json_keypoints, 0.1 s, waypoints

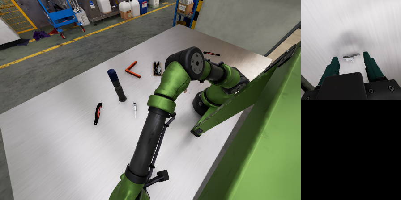R 18 526 46, 0 0 -100, 97 -24 0, 58. Camera 29 451 532, 38 -38 -84, -70 -71 0
{"arm": {"points": [18.7, 525.0, 166.5, -19.5, 534.9, 46.6, 56.2, 516.2, 46.3]}}

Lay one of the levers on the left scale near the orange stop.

{"arm": {"points": [19.5, 526.4, 163.0, -18.7, 536.1, 43.2, 57.0, 517.1, 42.9]}}
